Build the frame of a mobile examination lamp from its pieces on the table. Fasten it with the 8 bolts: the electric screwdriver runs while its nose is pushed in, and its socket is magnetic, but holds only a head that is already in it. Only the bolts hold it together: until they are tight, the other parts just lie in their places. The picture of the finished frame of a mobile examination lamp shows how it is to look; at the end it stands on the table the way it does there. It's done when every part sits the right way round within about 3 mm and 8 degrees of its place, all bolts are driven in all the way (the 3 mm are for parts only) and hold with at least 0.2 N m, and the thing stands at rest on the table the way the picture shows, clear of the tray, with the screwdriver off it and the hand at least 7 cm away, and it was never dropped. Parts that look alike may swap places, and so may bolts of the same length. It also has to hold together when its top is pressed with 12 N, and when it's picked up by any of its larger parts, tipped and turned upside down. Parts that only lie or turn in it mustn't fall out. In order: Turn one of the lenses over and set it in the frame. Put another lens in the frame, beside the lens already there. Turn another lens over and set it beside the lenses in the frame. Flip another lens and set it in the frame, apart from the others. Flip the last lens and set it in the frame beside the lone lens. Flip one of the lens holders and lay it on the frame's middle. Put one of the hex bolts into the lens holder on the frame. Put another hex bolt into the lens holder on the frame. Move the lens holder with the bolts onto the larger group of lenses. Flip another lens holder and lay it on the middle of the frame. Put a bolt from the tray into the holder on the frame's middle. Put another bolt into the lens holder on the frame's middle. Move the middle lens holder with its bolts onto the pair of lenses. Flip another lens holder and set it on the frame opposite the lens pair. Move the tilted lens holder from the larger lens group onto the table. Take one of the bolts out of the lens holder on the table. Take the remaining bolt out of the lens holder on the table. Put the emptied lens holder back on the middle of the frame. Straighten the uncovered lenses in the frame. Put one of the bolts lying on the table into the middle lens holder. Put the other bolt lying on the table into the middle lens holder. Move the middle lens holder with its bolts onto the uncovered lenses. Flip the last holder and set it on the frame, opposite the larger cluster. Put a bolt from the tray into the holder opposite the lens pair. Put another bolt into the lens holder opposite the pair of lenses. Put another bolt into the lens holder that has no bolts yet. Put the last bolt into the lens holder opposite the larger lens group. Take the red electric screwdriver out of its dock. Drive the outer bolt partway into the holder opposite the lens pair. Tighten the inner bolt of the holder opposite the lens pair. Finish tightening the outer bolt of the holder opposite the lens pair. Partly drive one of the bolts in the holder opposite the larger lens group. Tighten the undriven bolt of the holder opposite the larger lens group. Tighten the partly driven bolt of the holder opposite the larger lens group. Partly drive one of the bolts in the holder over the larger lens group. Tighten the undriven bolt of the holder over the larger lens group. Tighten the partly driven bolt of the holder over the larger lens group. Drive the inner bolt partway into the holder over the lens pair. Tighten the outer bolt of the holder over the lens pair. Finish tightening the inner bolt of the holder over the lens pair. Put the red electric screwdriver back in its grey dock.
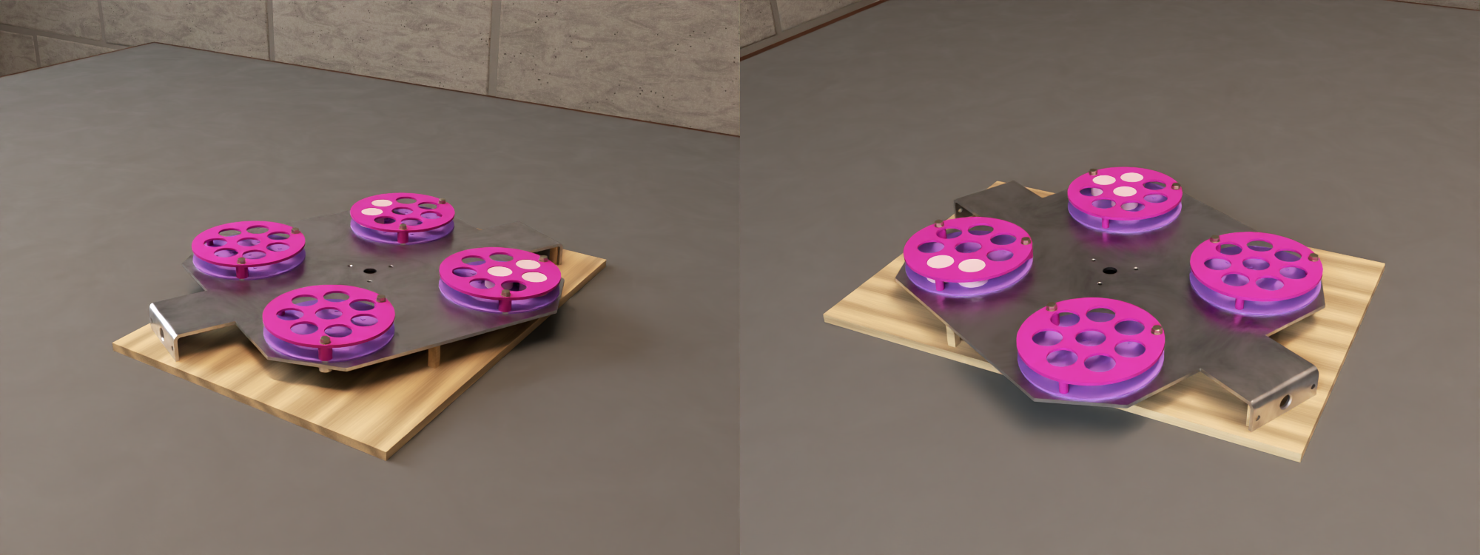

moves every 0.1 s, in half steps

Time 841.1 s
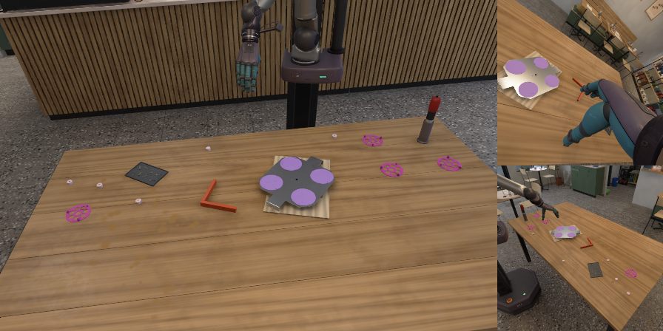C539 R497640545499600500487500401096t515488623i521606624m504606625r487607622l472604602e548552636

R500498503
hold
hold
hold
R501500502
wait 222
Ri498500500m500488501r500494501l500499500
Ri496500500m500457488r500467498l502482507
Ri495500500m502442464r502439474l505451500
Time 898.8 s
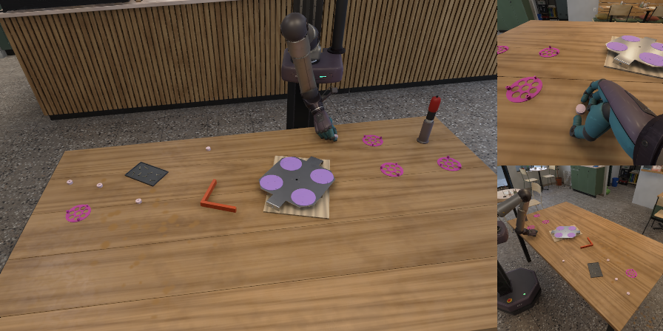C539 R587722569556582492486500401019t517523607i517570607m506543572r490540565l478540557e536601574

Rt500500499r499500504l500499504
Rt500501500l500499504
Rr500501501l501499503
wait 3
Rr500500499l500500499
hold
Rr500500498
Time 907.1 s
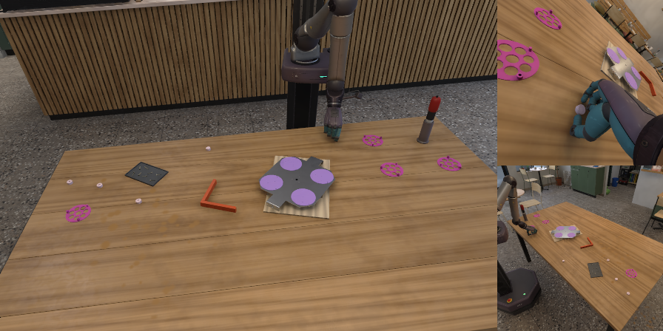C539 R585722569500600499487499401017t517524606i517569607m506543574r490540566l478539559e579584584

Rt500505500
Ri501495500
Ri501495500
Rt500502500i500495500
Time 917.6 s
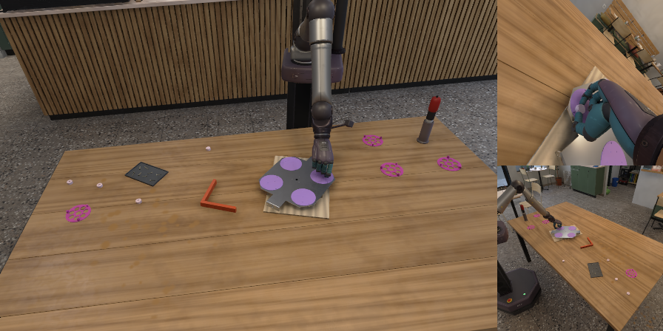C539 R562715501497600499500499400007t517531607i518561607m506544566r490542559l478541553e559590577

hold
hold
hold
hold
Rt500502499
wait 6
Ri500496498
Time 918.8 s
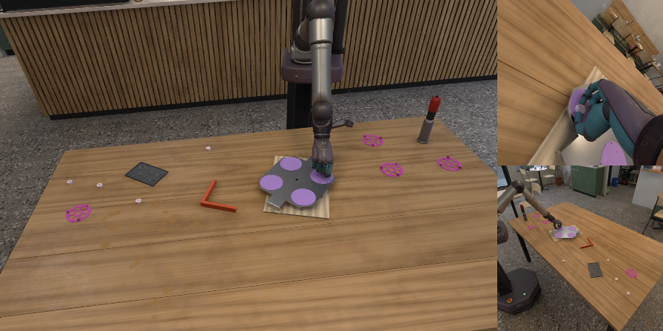C539 R562715500497600499500499400007t517531607i518561607m506544566r490542559l478541553e559590577

hold
hold
hold
Rt501502498
hold
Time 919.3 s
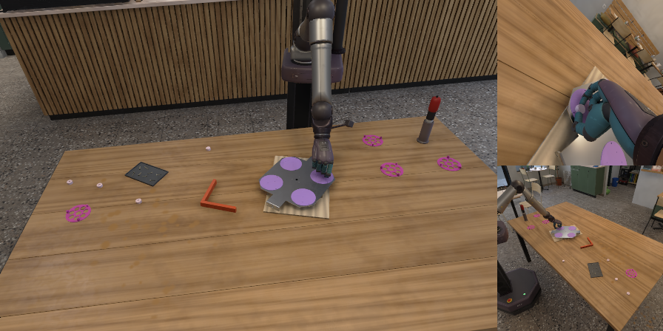C539 R562715500497600499500499400007t517531607i518561607m506544566r490542559l478541553e559590577

hold
hold
Rt499502499
hold
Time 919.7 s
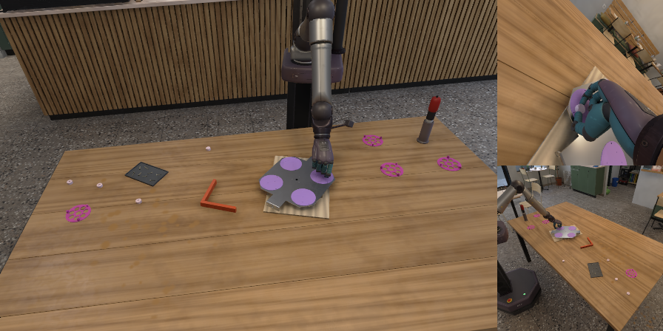C539 R562715500497600499500499400007t518531607i518561607m506544566r490542559l478541553e559590577

hold
hold
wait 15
Rt499501499i500498499
Rt500499500i500501500
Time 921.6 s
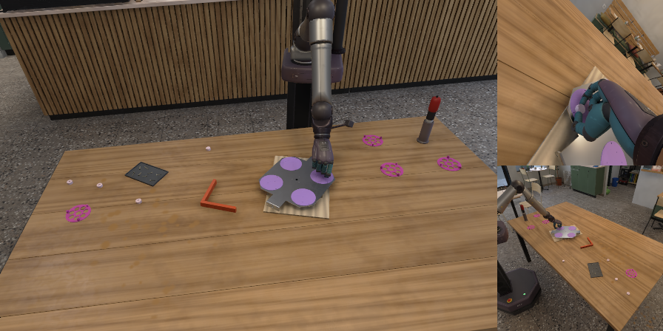C539 R562715500497600499500499400007t518531607i518561607m506544566r490542559l478541553e559590577

Rt500497500i500503500
Rt500495502i499504500
Rt499494500i499506500m500499503r500500502l500500502
Rm500499505r500500503l500499504
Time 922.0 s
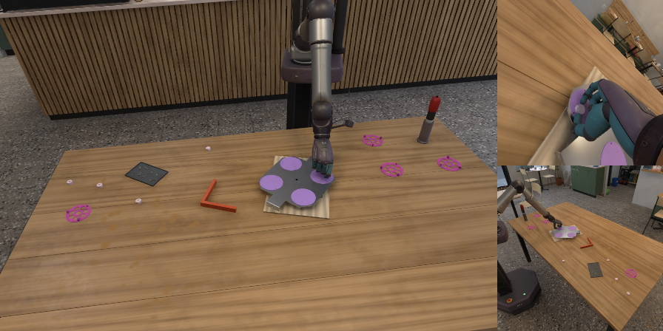C539 R562715500497600499500499400013t518527607i517565608m506544566r490542559l478541553e559590577

Ri500502500m500500506r500500504
Rt500501499m500500505r499500503l501499503
Rl501499503
Rt500501500m500500502r500500502l500500502
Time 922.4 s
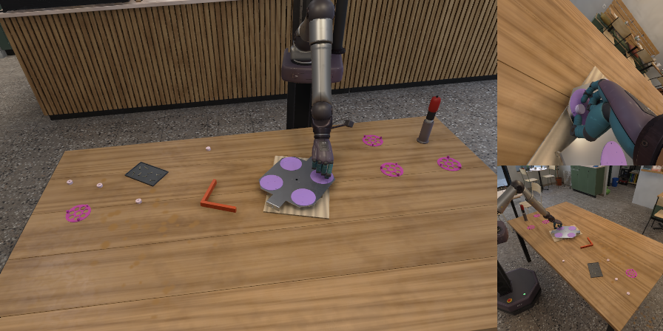C539 R562715500497600499500499400016t517525606i517568608m506543573r490541564l479539559e559590577

Rl500500501
hold
Rr500499501
hold
Rr500499501
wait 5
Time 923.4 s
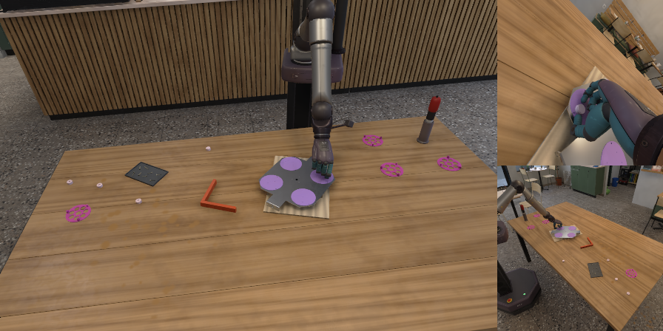C539 R562715500497600499500499400016t517525607i517568608m506544574r490540566l479539559e559590577

hold
hold
hold
hold
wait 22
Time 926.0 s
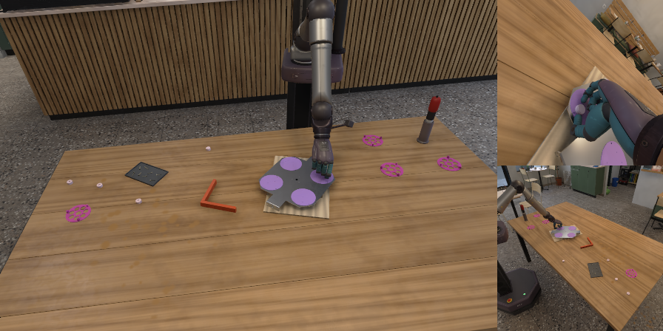C539 R562715500497600499500499400016t517525607i517568608m506544574r490540566l479539559e559590577

hold
hold
hold
hold
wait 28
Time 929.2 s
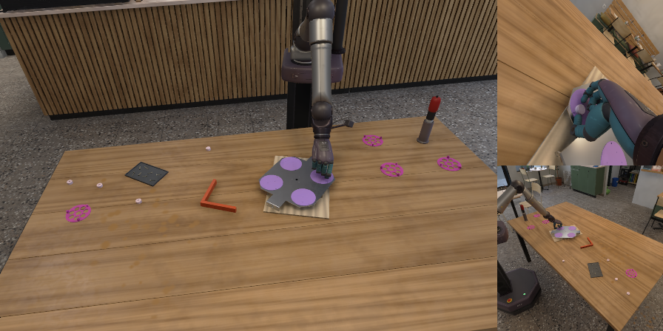C539 R562715500497600499500499400016t517525607i517568608m506544574r490540566l479539559e559590577

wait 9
R500496503
R500492503
R495484504
R490476503503500500500
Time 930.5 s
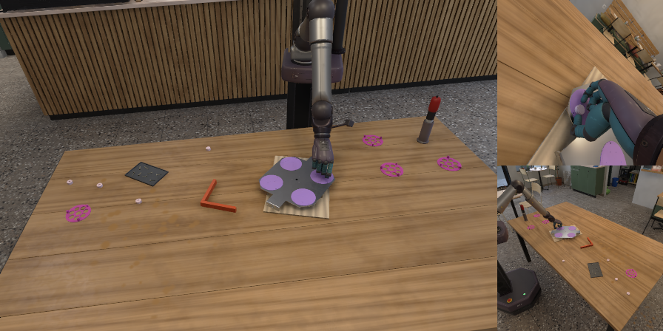C539 R562715500497600499500499400016t517525607i517568608m506544574r490540566l479539559e559589577

R474470502506502501500
R457464502508504501500
R431462500511508505500
R408462502514510505500
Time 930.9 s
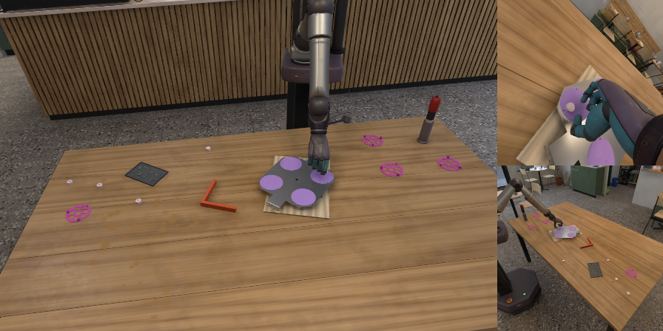C539 R558711501497600502499502400016t517525607i517568608m506544574r490540566l479539559e558586580

R388468505518512504500
R373472508520512503500
R366478516520512503500
R362480518518510502500i500501500
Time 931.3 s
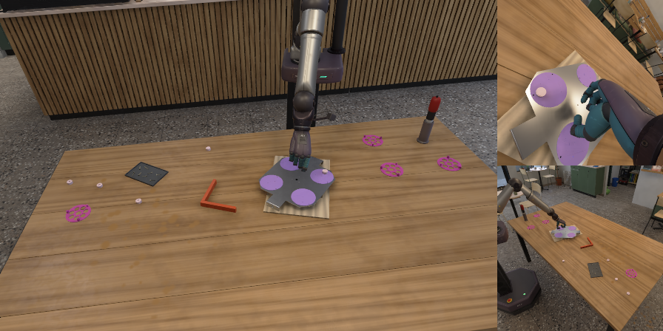C539 R538705502495599513492512401016t517525607i517568608m506544574r490540566l479539559e553585581

R362484524516510498500
R362486528515508497500
R364490534511508495500e419510511
R367490537508506494500
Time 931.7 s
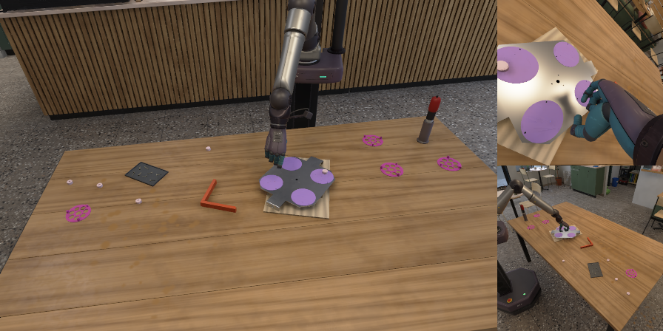C539 R517703506497598521487521403016t517525607i517569608m506544574r490540566l479539559e541585582

R368494543507506493500
R370494549504504492500t500499500
R372498555501504492500
R373500560497502492500
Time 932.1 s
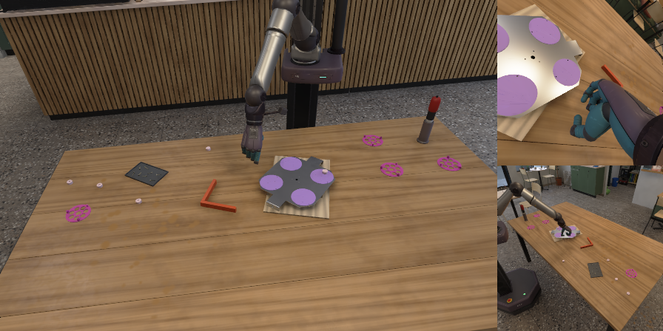C539 R497703514501597524486524404017t517524607i517569608m506544574r490540566l479539559e527587587

R377502565494502492500
R377504569491502494500
R381504574489502495500
R383506577488500497500
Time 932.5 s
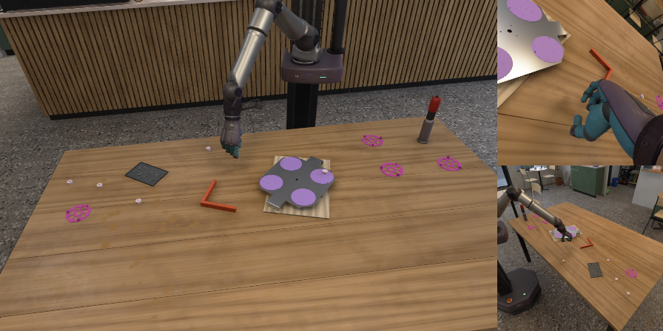C539 R480703523505598521486522404017t517524607i517569608m506544574r490540566l479539559e511588596

R388508581484500499500
R392512586481498501500
R398516591481498504500
R403520595479498505500
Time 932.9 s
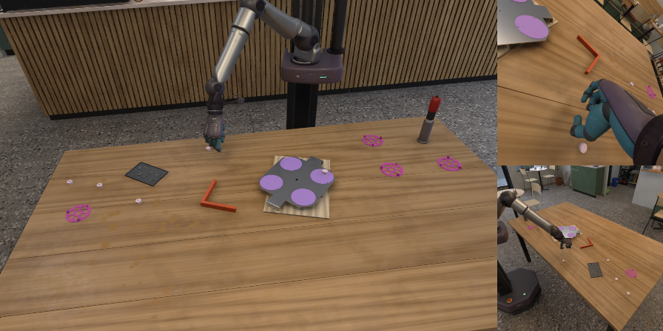C539 R460705537505599512486513402017t517524607i517569608m506544574r490540566l479539559e496591610

R415520587480500507500
R428520577482500506500
R446516559485500506500
R463512544489500505500
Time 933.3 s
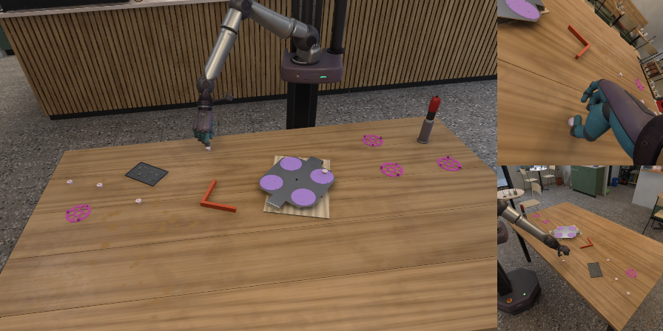C539 R447709549502600503486503401017t517524607i517569608m506544574r490540566l479539559e485595627

R479506525
hold
hold
hold
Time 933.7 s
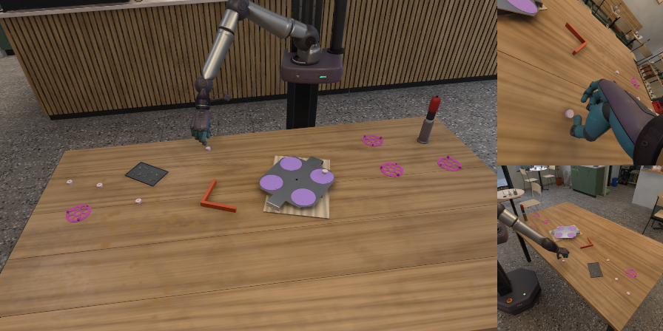C539 R445710552500600500486500401017t517524607i517569608m506544574r490540566l479539559e483597631

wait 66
R502500503
R502508503
R501520504
R500536503
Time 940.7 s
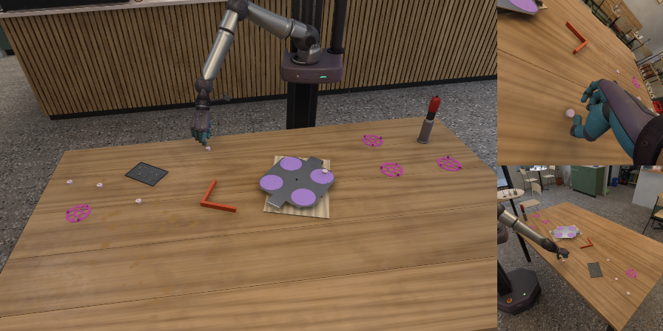C539 R445711552500600500486500401017t517524607i517569608m506544574r490540566l479539559e482598631

R500546503
R500552503
R500546503
R501536502
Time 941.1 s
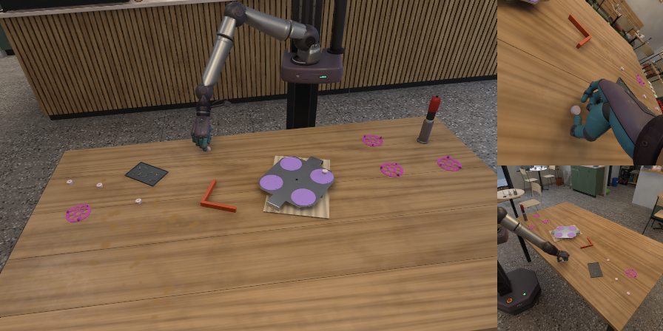C539 R444719552500600500486500401017t517524607i517569608m506544574r490540566l479539559e479604631

R503524500
R503514500
R501508502
hold
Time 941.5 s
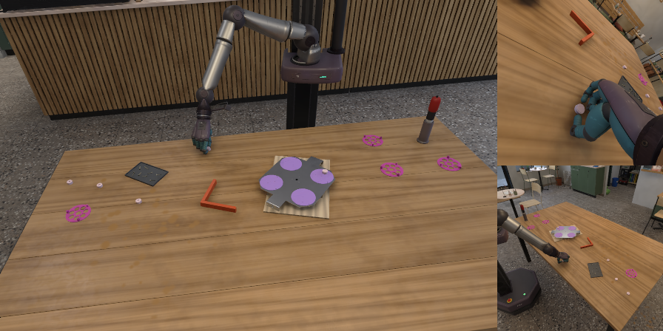C539 R444722552500600500486500401017t517524607i517569607m506544574r490540566l479539559e478607631

hold
hold
Ri499501501
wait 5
Ri499501502
hold
Rt500505500i500496501
R502500503t501505500i501495501
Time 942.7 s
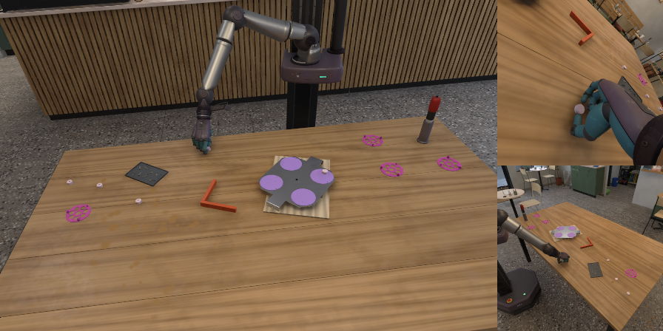C539 R444722552500600500486500401014t517527607i517567608m506544574r490540566l479539559e478607631

Ri501495500
Rt500502500i500495500
Rt500502500i500495500
Rt500502500
Rt500499499i500499499
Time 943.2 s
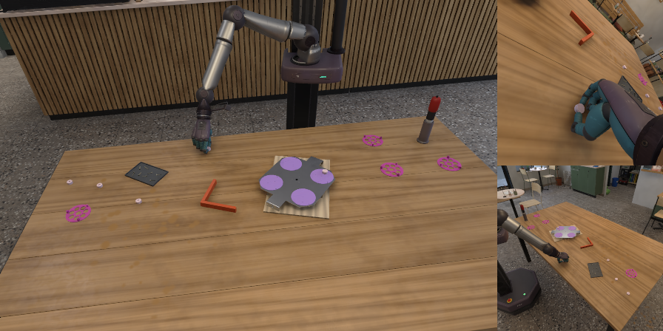C539 R444722552500600500486500401008t517530607i518562608m506544574r490540566l479539559e478607631

Rt500501498i500498498m500500497r500500498l500500498
Ri500498499r500500497
Rt500503499i500497500m500500497r500500497l501500497
Rm500500497r500500497
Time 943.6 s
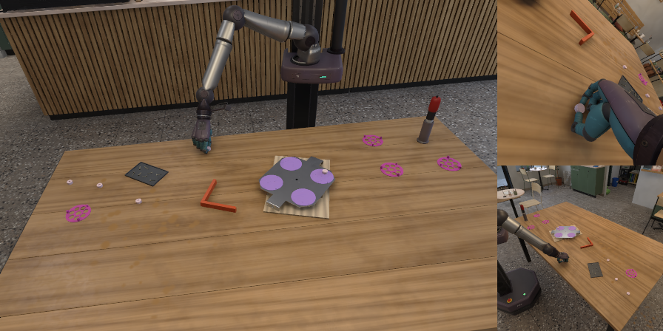C539 R444722552500600500486500401008t517530605i518561607m506544571r490540563l479539557e478607631

Rm500500497r500500497l501501498
Rm500500497r500500497l500500498
Rm500500497r500501498l500501498
Rr500501498
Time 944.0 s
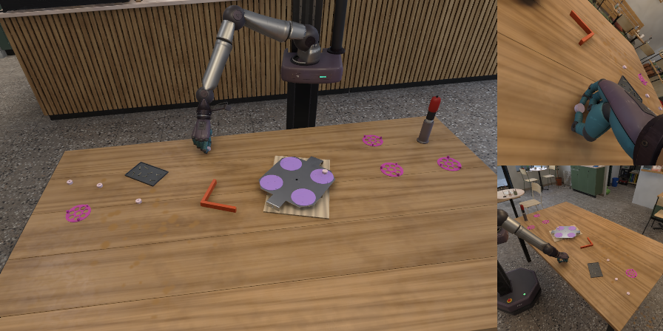C539 R444722553500600500486500401007t517531606i518561607m507544567r490541560l479540554e478607631

Rm500501498l500501499
Rr499501499
hold
Ri501496499
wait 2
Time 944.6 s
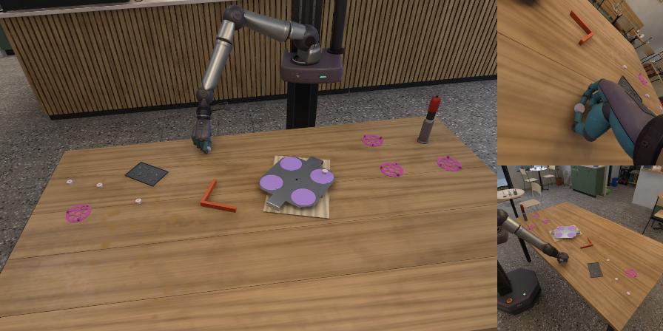C539 R444722552500600500486500401007t517531606i518561608m507545565r490542559l479541553e478607631

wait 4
R501496502
R503492500
R504482499
R510472497i500496498
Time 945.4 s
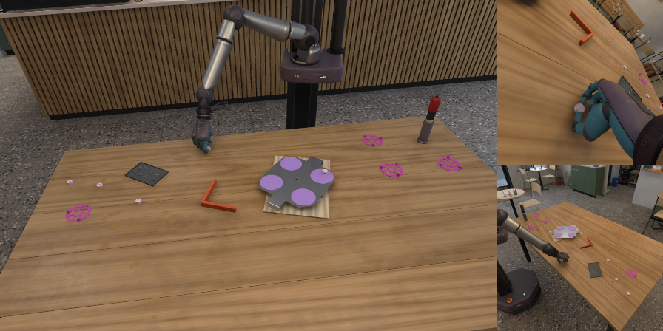C539 R444721552500600500486500401008t517531606i518561608m507545565r490542559l478541553e479606631

R524462492500502500500
R541456485500504500500t501501500
R564456473500508500500
R585456463500512500500
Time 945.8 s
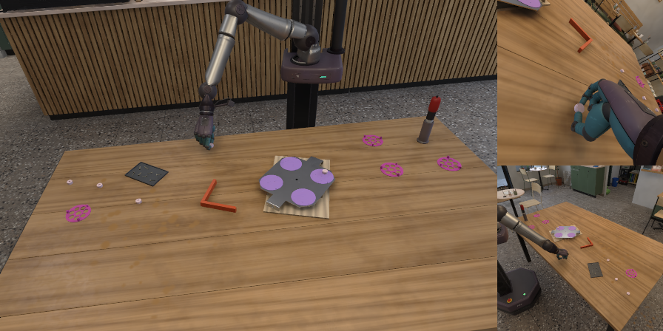C539 R449716550500600500484500401008t518530607i518561608m507545565r490542559l478541553e482600630

R603462455500514500500
R616464448500514500500t499502499
R624470447500516500500
R629474446500516500500
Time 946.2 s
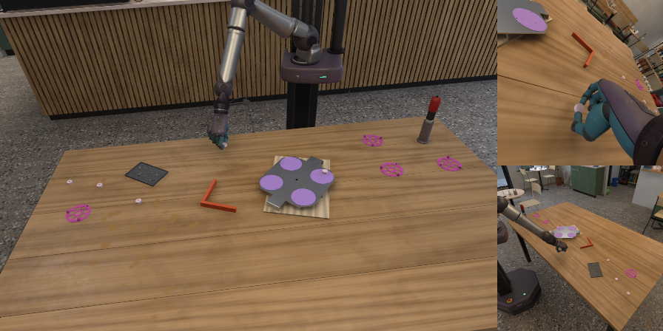C539 R466710542500600500477500403008t518531607i518561608m507545565r490542559l478541553e490591622

R631478445500516500500
R629480446500516500500
R631482445500516500500e592462419
R628484445501518502500
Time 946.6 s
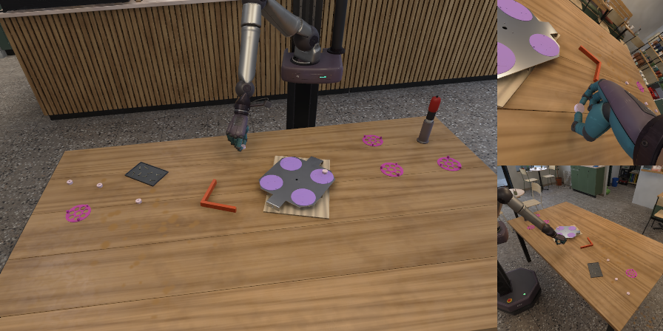C539 R486707533500600500468500405008t518531607i518561608m507545565r490542559l478541553e502584611

R629488446501516502500
R628490445501516502500e617476420
R626490446500516500500
R626492446500518500500
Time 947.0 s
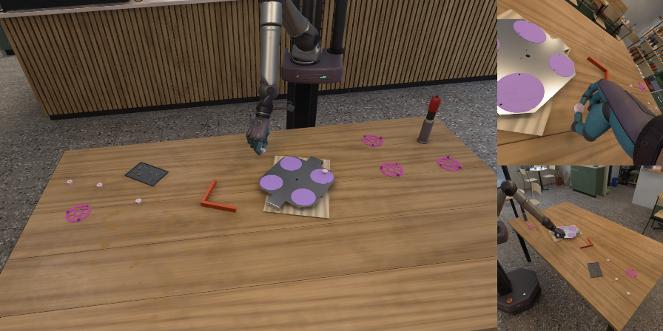C539 R503706525500600500461500408008t518531607i518561608m507545565r490542559l478541553e519579598

R628492445500518500500
R631494445500516500500
R629496446500516500500e631508452
R627500447500516500500
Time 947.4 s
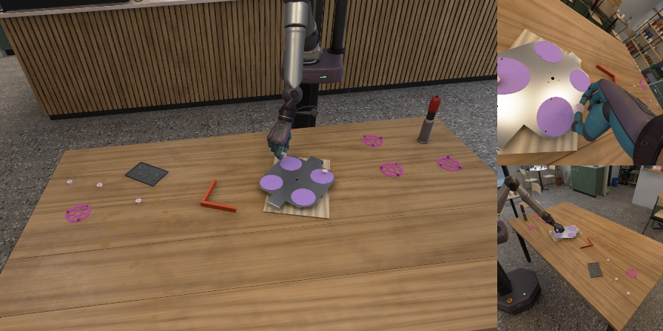C539 R523705516500600500452500412007t518531607i518561608m507545565r490542559l478541553e541579588

R627506447500516500500
R627510447500518500500
R627514447500518500500
R623516448500516500500
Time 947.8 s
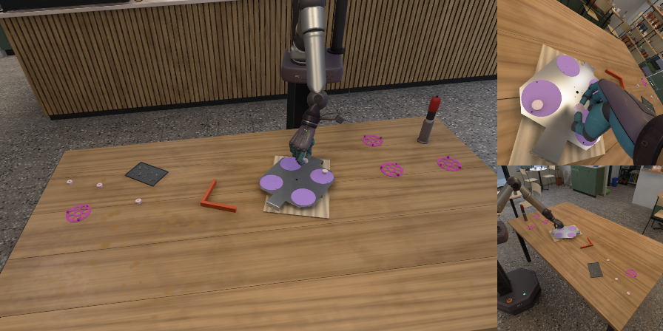C539 R543705507500600500444500417007t518531607i518561608m507545565r490542559l478541553e552583583

R612516453500514500500
R597514460500512500500
R572510470500510500500
R549508479
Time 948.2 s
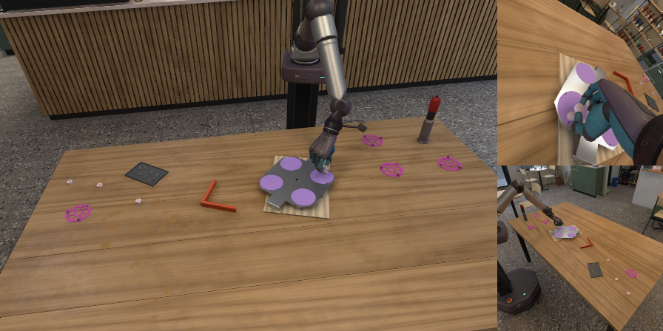C539 R561708498500600500438500422007t518531607i518561608m507545565r490542559l478541553e558590577

R527504490
hold
hold
hold
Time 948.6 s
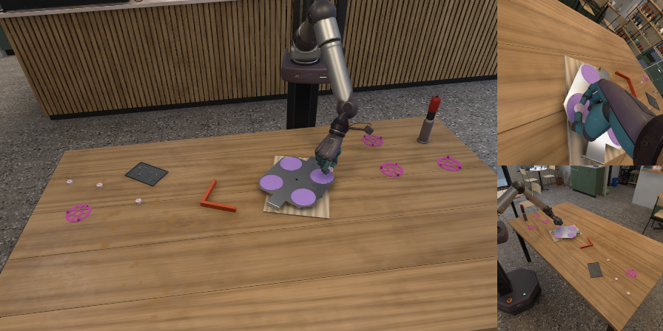C539 R565709497500600500437500423007t518531607i518561608m507545565r490542559l478541553e560592576

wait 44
R498500501
R497504502
R496510501
R494520502501500502500
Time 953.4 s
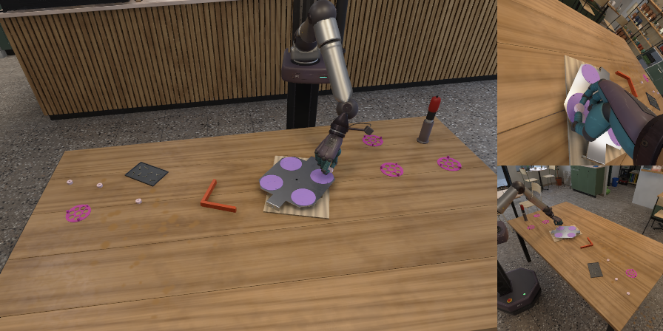C539 R565710497500600500437500423007t518531607i518561608m507545565r490542559l478541553e560592576

R494526502
R495526504
R497522502
R498516501
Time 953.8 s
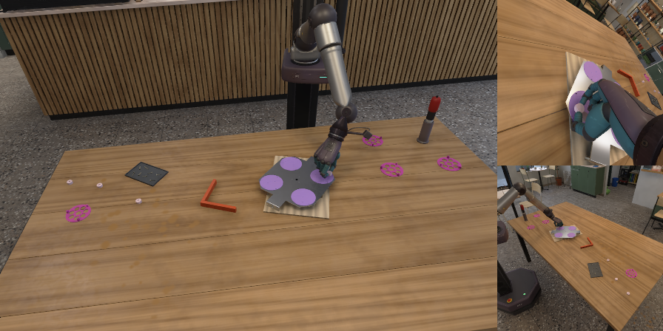C539 R564714497499600501437500423007t518531607i518561608m507545565r490542559l478541553e560595574

hold
hold
hold
hold
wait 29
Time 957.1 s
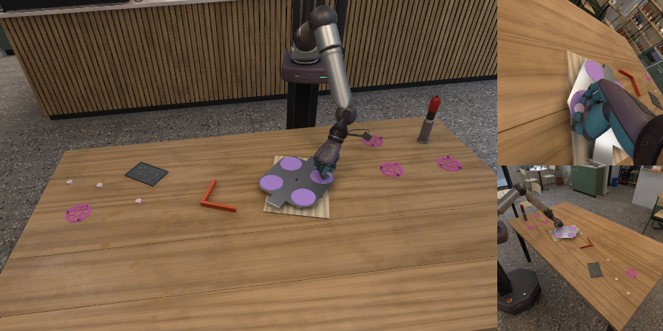C539 R564715497499600501437500423007t518531607i518561608m507545565r490542559l478541553e561596574

Rt499502498
hold
hold
Rt500501499
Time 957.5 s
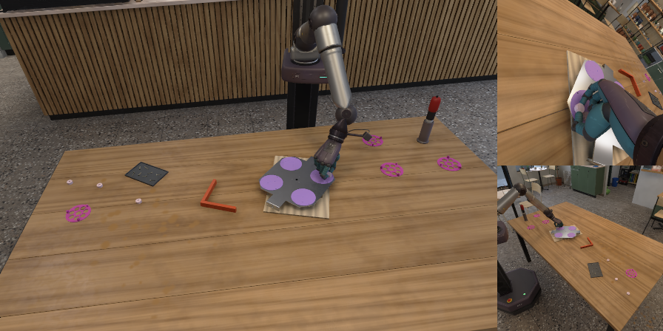C539 R564715497499600501437500423007t517531606i518561608m507545565r490542559l478541553e561596574

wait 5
R497500502
hold
hold
hold
hold
Ri501496498
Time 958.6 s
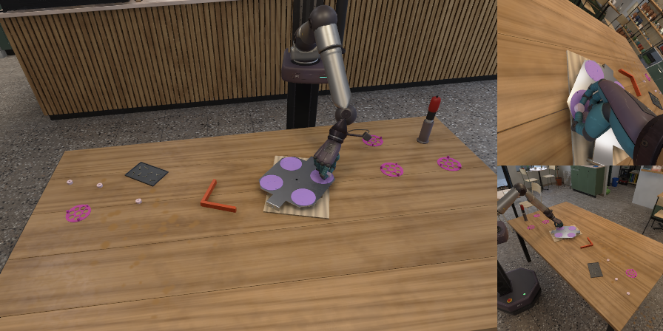C539 R564715497499600501437500423007t518531606i518561608m507545565r490542559l478541553e561596574

hold
hold
hold
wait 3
Rt500501500i501497499
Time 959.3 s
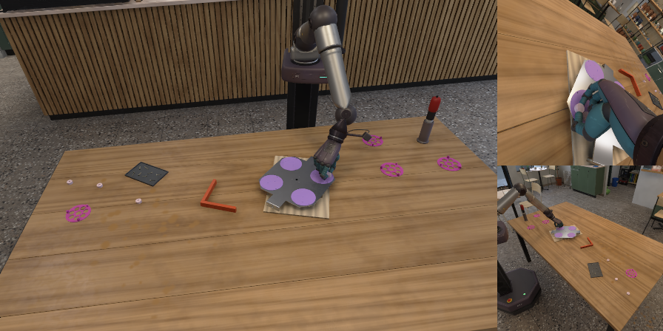C539 R564715497499600501437500423007t518531606i518561608m507545565r490542559l478541553e561596574

Rt500501500i500499500
Rt500499500i500501500
Rt500497499i500503499
Rt499494499i499505499
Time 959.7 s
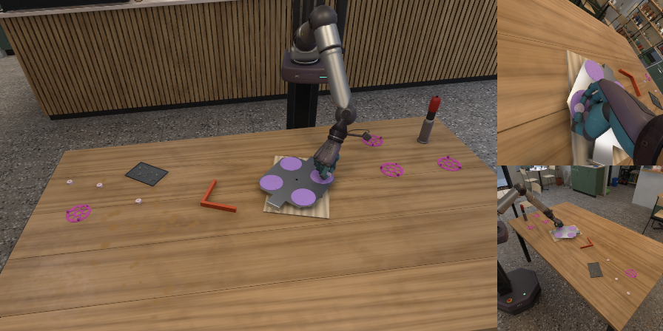C539 R564715497499600501437500423010t518529606i518563608m507545565r490542559l478541553e561596574

Rt499494500i499506500m500499504r500499503l500500502
Rt500498500m500500506r501498503l500500503
Rm500500506r501498504
Rt500501500m500500505r500499503
